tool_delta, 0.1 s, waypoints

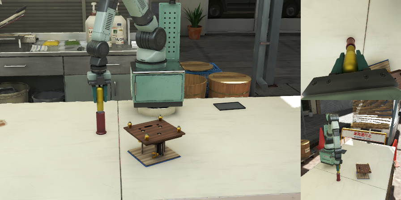R -217 545 1559, 0 100 -1, 96 0 28, 34. Camera 707, 0 33 94, 100 -1 0

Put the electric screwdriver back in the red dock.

R499500500500500501522
